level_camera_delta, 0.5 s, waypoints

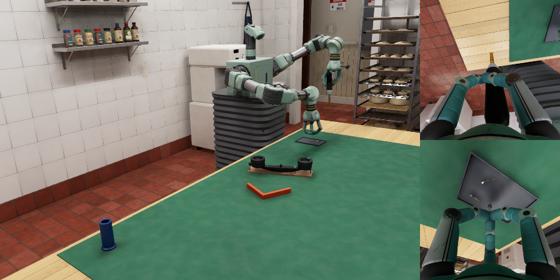R 552 628 2028, 11 99 9, -75 2 66, 0, tips 0 -8 132, 7 4 132, -6 4 131. L 739 396 2289, -2 100 -2, -32 -2 -95, 29, tips 0 -9 137, -5 -17 143, -41 3 143. Base. Camera 671, -1 30 95, 100 5 0

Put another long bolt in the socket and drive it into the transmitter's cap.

R501470500503415454500t500502499i496498497m503498498 L462472421497495509486t500491492i478532472m544499484 B500500500
